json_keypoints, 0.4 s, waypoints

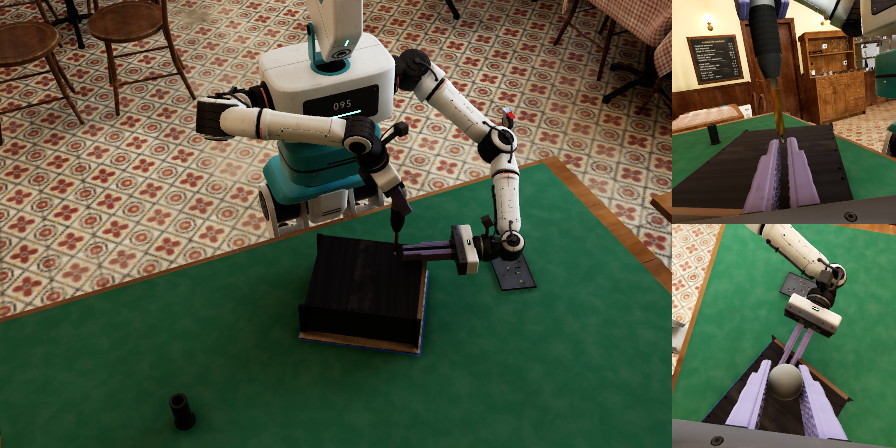R 451 28 1093, -1 42 -91, 100 1 0, 34. L 460 50 923, -33 -94 -4, -94 33 0, 9. Base. Camera 1446 -502 2160, -66 24 -71, 36 93 -2
{"right": {"points": [452.2, -23.0, 1202.3, 424.4, 27.3, 1093.6, 477.9, 28.1, 1093.4]}, "left": {"points": [499.2, 163.6, 928.1, 445.9, 55.3, 923.0, 473.4, 45.6, 923.1]}, "base": [0.0, 0.0, 0.000]}

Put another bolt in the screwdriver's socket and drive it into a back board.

{"right": {"points": [434.7, -36.6, 1233.3, 423.3, 14.0, 1124.6, 444.1, 14.3, 1124.5]}, "left": {"points": [511.1, 218.2, 958.6, 460.1, 116.8, 917.1, 487.5, 106.1, 920.1]}, "base": [-0.1, 0.0, 0.000]}
